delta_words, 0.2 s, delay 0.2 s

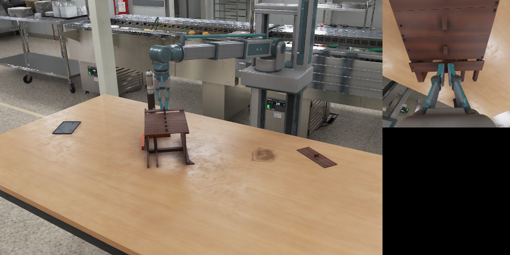R -135 582 1567, 1 100 0, -99 1 -11, 7. Base. Camera 763, -1 40 92, 100 3 0

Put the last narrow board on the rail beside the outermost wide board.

R right 1 down 7 near 2 close 7 B500500500
